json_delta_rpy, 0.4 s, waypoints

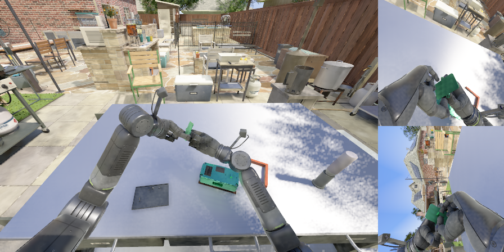R 528 3 266, -2 87 50, 87 26 -41, 0, tips 17 35 106, 19 54 108, 6 43 68, -10 41 60, -21 40 55. L 520 -1 252, 0 -83 -56, -87 -28 41, 31, tips 16 -15 108, 16 -79 110, 6 -44 71, -10 -40 63, -22 -40 57. Base. Head -1 34. Camera 112 -1 610, 79 -1 -61, -1 -100 0

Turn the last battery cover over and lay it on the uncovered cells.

{"right": {"position": {"x": 0.1, "y": 0.0, "z": 0.0}, "thumb": {"thumb_x": 0.2, "thumb_y": 2.4, "thumb_z": -0.9}, "index": {"index_x": -0.1, "index_y": -3.0, "index_z": -2.0}, "middle": {"middle_x": 0.0, "middle_y": 1.0, "middle_z": -0.9}, "ring": {"ring_x": 0.0, "ring_y": 0.0, "ring_z": -0.2}, "little": {"little_x": 0.2, "little_y": 0.0, "little_z": 0.0}}, "left": {"position": {"x": -0.8, "y": 7.7, "z": 6.0}, "rotation": {"roll": 0.1, "pitch": 0.0, "yaw": 0.0}, "thumb": {"thumb_x": 0.0, "thumb_y": 0.5, "thumb_z": 0.3}, "index": {"index_x": 0.0, "index_y": -0.4, "index_z": 0.2}, "middle": {"middle_x": 0.0, "middle_y": -0.1, "middle_z": 2.7}, "ring": {"ring_x": 0.0, "ring_y": 0.1, "ring_z": 2.8}, "little": {"little_x": 0.0, "little_y": 0.6, "little_z": 2.3}}, "head": {"pan": 0.0, "tilt": 0.1}}
